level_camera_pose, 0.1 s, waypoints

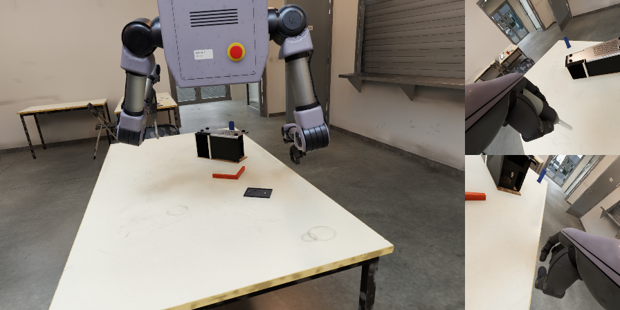R 266 530 1339, -1 100 0, -3 0 100, 2, tips 15 34 108, 22 59 109, 5 43 74, -11 40 66, -27 37 59. L -395 232 1396, 0 100 0, 5 0 -100, 25, tips 15 -20 124, 22 -61 125, 5 -58 125, -12 -43 55, -28 -40 50. Base. Camera 591, -2 33 94, 100 7 0
R566633585499600500497500600002t500500500i500500500m500500500r500500500l500500500 L401558599500600500505500400025t500500500i500500500m500500500r500500500l500500500 B500500500

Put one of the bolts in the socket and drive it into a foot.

R567632585500600500496500600001 L401558599500600500504500400011t504462486i498523490m500517490l500501501 B454525518
